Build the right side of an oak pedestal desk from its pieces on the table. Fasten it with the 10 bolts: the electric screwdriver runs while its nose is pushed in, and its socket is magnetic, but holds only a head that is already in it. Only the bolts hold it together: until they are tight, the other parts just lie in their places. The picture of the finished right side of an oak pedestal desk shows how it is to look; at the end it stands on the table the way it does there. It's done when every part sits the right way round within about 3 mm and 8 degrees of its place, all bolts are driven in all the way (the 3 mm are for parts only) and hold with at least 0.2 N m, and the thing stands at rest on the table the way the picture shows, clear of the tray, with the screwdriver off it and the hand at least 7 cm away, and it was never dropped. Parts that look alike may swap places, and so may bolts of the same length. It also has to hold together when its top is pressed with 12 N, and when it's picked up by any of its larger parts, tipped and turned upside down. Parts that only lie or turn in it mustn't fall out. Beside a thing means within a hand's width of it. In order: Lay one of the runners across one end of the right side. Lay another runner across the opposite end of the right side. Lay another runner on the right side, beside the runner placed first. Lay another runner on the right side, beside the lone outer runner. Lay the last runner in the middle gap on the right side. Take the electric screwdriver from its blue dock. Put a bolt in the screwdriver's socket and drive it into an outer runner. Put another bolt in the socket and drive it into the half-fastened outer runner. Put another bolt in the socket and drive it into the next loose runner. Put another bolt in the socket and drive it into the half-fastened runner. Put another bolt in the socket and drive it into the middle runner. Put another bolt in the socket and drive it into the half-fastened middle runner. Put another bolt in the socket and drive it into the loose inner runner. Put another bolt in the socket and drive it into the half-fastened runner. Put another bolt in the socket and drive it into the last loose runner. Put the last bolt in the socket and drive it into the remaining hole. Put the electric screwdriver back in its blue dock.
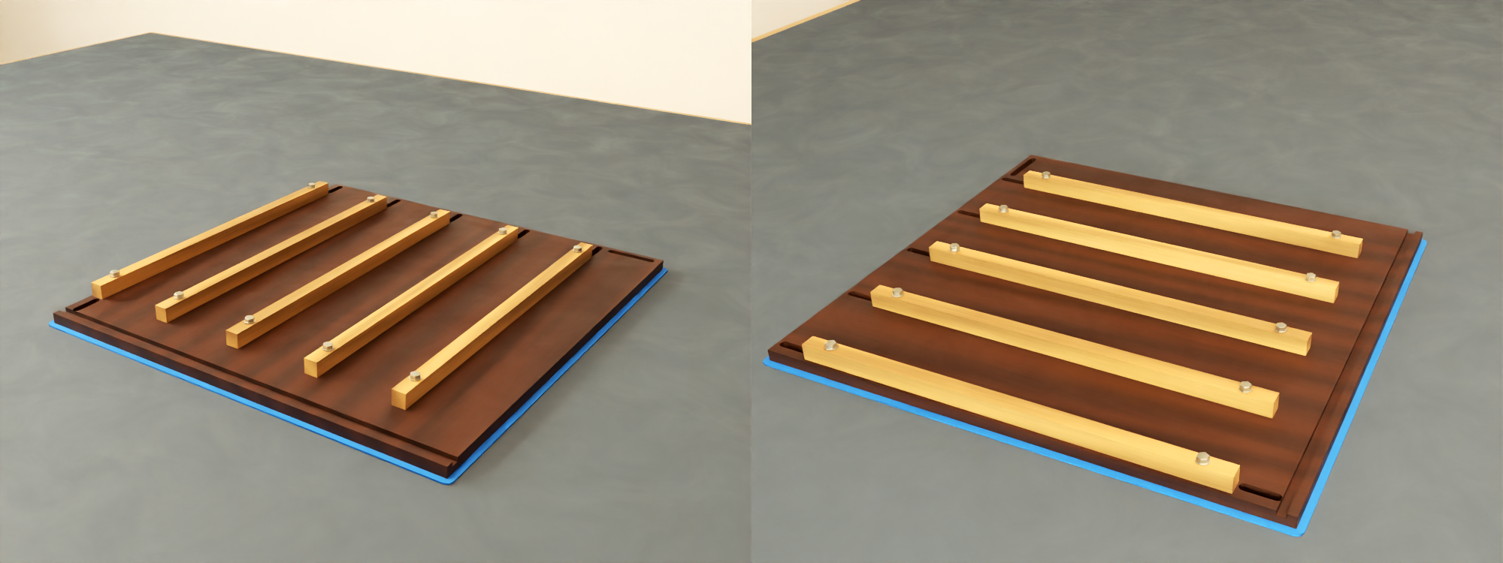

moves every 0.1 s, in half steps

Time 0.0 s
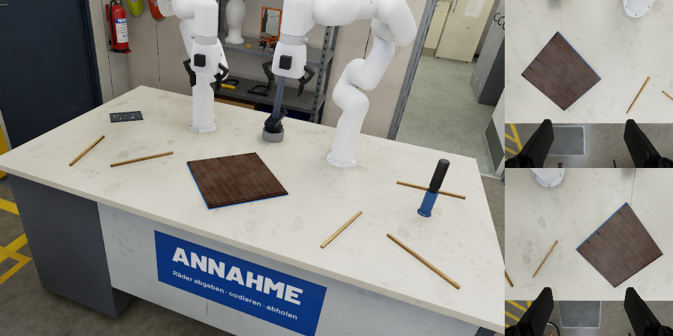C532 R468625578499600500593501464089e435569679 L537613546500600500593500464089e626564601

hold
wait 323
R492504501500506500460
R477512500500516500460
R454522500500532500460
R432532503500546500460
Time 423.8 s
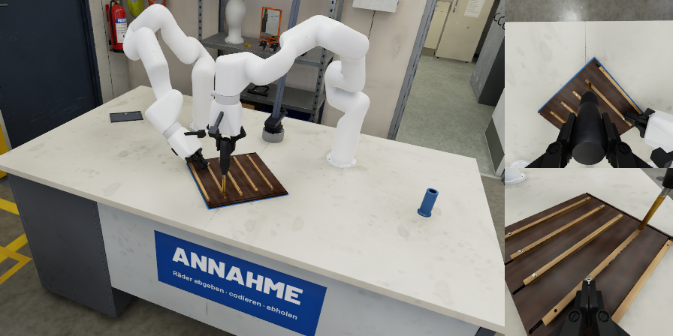C532 R469696562571564472464500407002e407585648 L490654523501600498407501536035e581574577

R502500501
hold
R503500502
hold
R504498501
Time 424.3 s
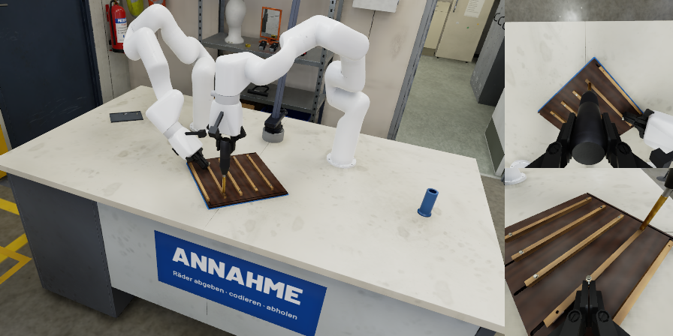C532 R470696562571564472464500407002e407585648 L490654523501600498407501536035e581574577

hold
R503500502
hold
hold
hold
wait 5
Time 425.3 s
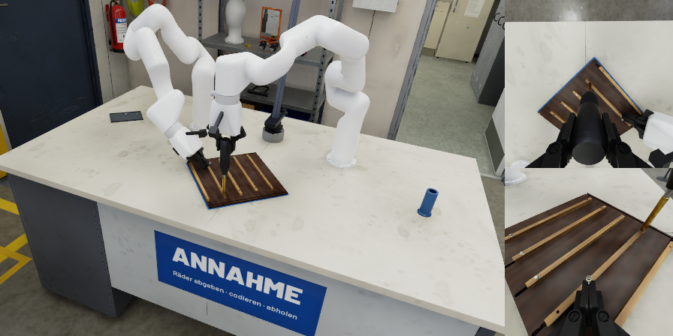C532 R470696562571564472464500407002e407585648 L490654523501600498407501536035e581574577

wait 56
R500502500
hold
R500502500
hold
R500502500
hold
hold
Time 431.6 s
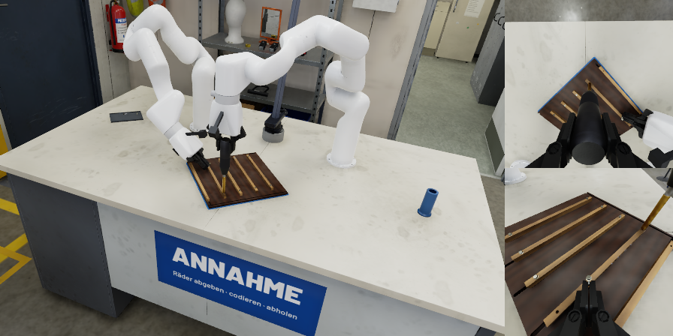C532 R470696562571564472464500407002e406585648 L490654523501600498407501536035e581574577

hold
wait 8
L502510501
L502512501
hold
hold
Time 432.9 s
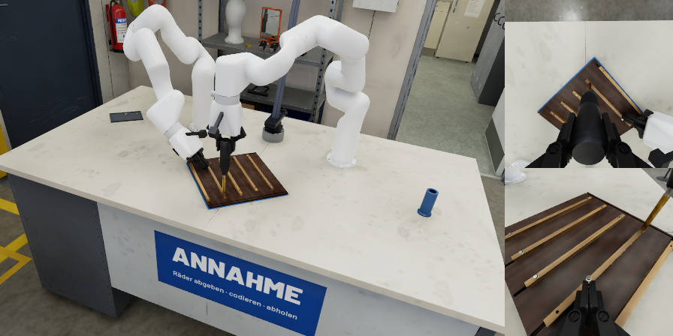C532 R470696562571564472464500407002e406585648 L490654523501600498407501536035e581574577

hold
L502512501
hold
hold
hold
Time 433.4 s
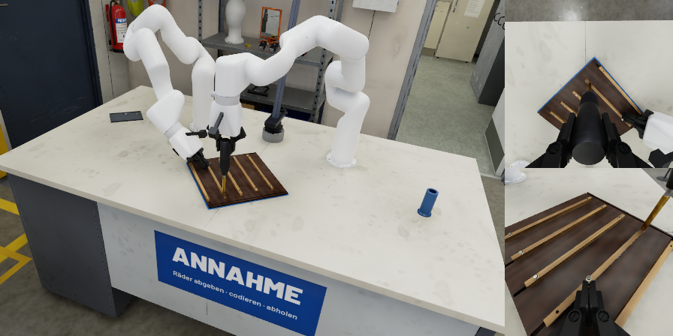C532 R470696562571564472464500407002e406585648 L490654523501600498407501536035e580574577

hold
L502512501
hold
hold
L502512501
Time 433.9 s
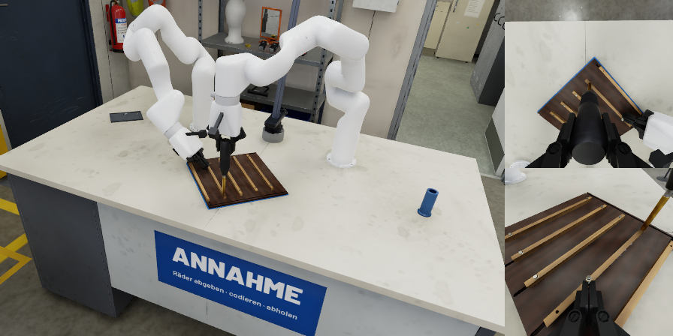C532 R470696562571564472464500407002e406585648 L490655523501600498407501536035e580574577

hold
hold
hold
L502512501
hold
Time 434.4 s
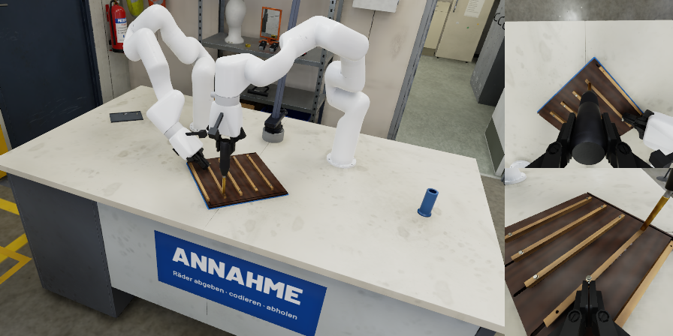C532 R470696562571564472464500407002e406585648 L490655523501600499407501536035e580574577

hold
hold
L500512503
hold
hold
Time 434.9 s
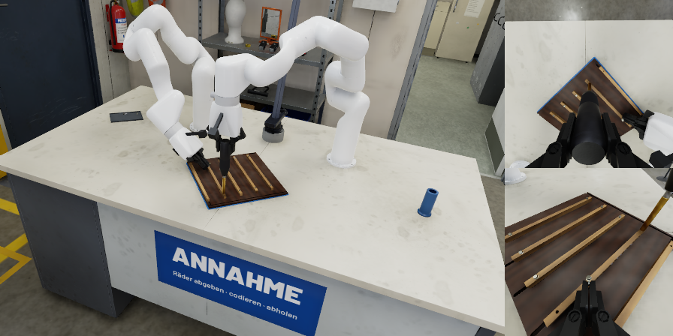C532 R470696562571564472464500407002e406585648 L490655523501600498407501536035e580574577

hold
hold
hold
hold
hold
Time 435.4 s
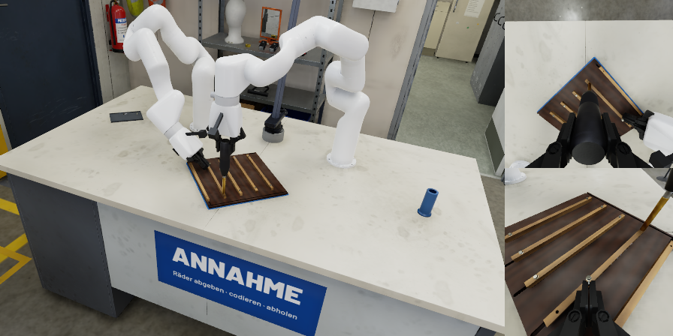C532 R470696562571564472464500407002e406585648 L490655523501600498407501536035e580574577

hold
hold
hold
hold
hold
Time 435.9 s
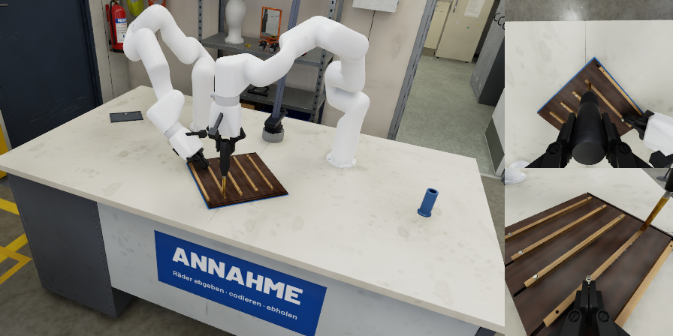C532 R470696562571564472464500407002e406585648 L490655523501600498407501536035e580574577

hold
hold
hold
hold
hold
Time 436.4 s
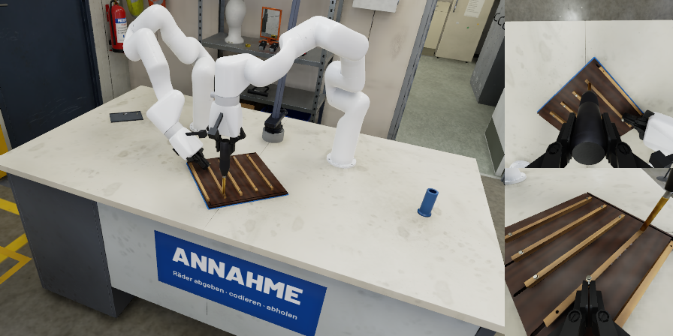C532 R470696562571564472464500407002e406585648 L490655523501600498407501536035e580574577

hold
hold
hold
hold
hold
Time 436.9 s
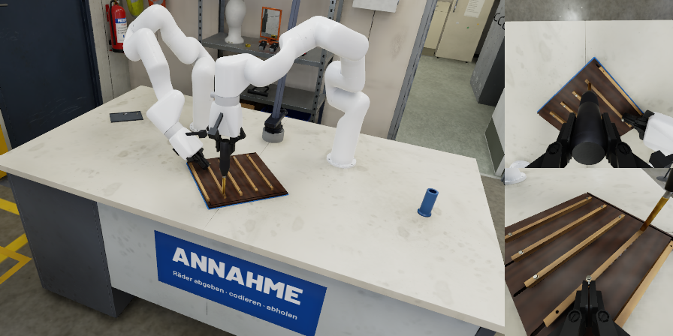C532 R470696562571564472464500407002e406585648 L490655523501600498407501536035e580574577

hold
hold
hold
hold
hold
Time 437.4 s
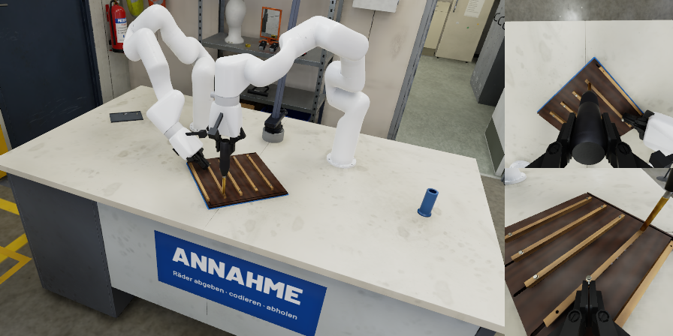C532 R470696562571564472464500407002e406585648 L490655523501600498407501536035e580574577

hold
hold
hold
hold
hold
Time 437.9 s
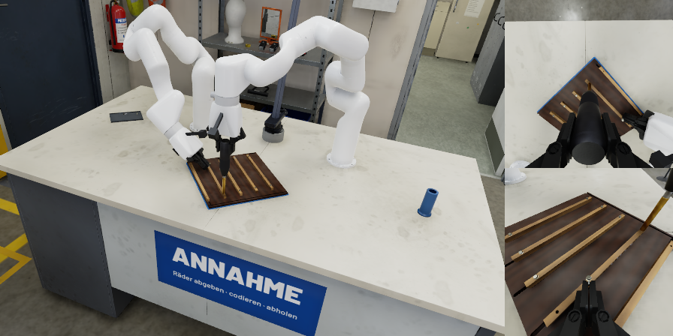C532 R470696562571564472464500407002e406585648 L490655523501600498407501536035e580574577

hold
hold
hold
hold
hold
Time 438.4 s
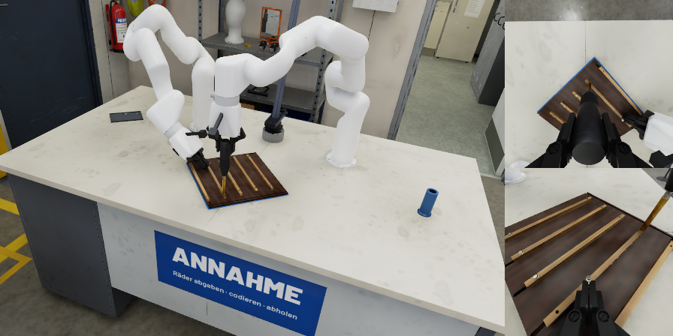C532 R470696562571564472464500407002e406585648 L490655523501600498407501536035e580574577

hold
hold
hold
L502510501
R497492498 L502498501
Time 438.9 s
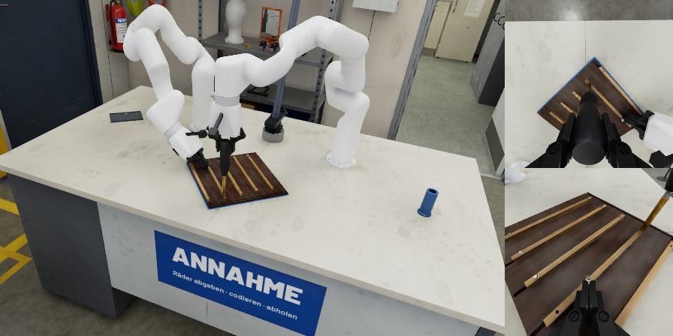C532 R470696562571564472464500407002e406585648 L490655523501600498407501536035e580574577

R491484495e517482508 L499484502
R485482496498498496500 L498470503
R482484501496498489500 L493456505
R476488504493500479500 L484452518500498500500
R472490506491500475500 L477464536500494500500
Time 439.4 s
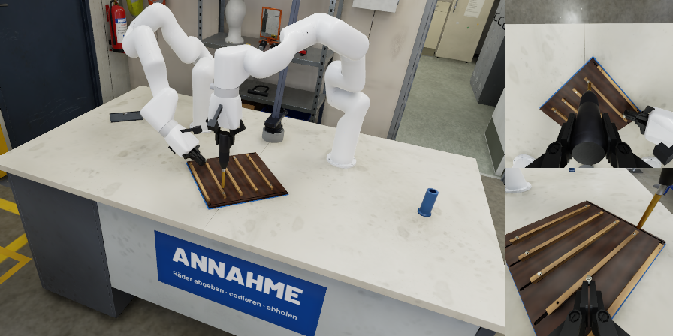C532 R466692562576558471464499407002e405585652 L489648524501600499406501535035e580574578

R472492506490500474500 L464468558500492500500
R479490504492500478500 L455468567500490500500
R482494504495500483500 L451470576500490500500
R489496504496498489500 L451470576500490500500
R492498501498500493500 L450466577500490500500
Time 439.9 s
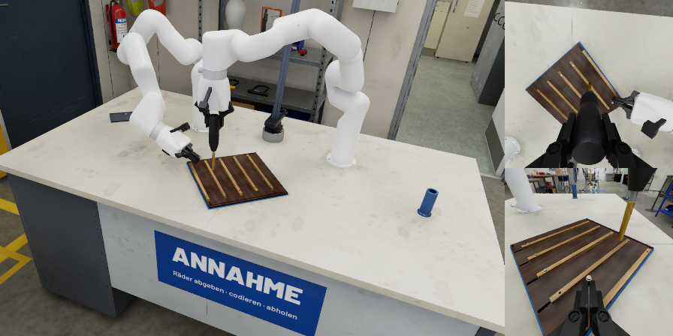C532 R461690563585542467464500407002e398593659 L478640542501600499404501527035e576575582

L452472577500490500500
L457476571500490500500
L457474565500490500500
L468480551500492500500
L480490532
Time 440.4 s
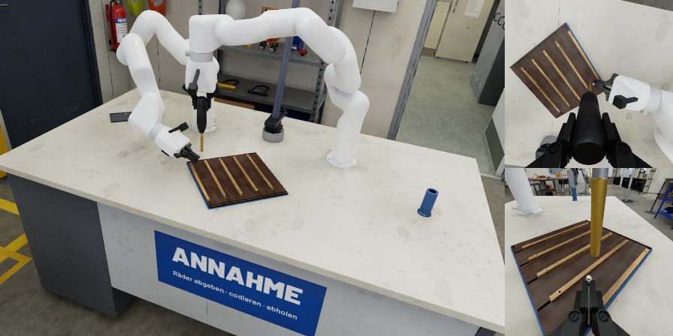C532 R460690563585541467464500407002e398594659 L466634561501600499402502518035e569579585

L490490513
L495494506
hold
hold
hold
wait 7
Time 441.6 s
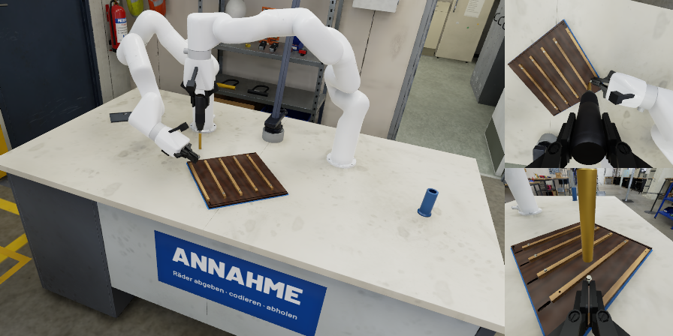C532 R460690563585541467464500407002e398594659 L465633562501600499402501518035e568580585

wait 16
L500502500
L497512500
L494522501
L494526501
L494524501
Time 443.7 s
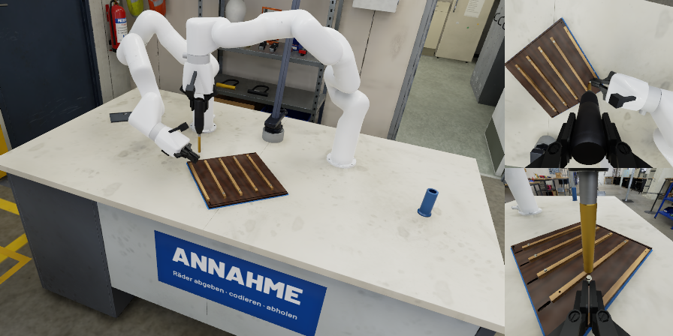C532 R460690563585541467464500407002e398594659 L464638562501600499402501518035e567580585

R500498500 L497516500
L500510500
L500502500
L500500500500494500500
L500500500500482500500
